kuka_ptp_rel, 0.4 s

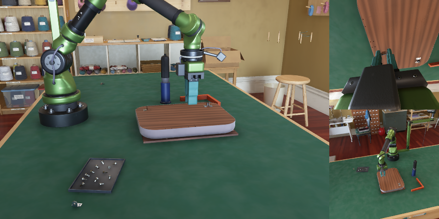R joints 11 34 -22 88 -6 72 122, 422 -212 112, 0 0 -100, -3 100 0, 19. Camera 200 -1078 375, 15 94 -32, 99 -16 -1

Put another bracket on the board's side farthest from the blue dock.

PTP_REL {A1 4.06, A2 4.57, A3 0.04, A4 -4.33, A5 1.61, A6 0.16, A7 -3.20}
GRIP(16.8)
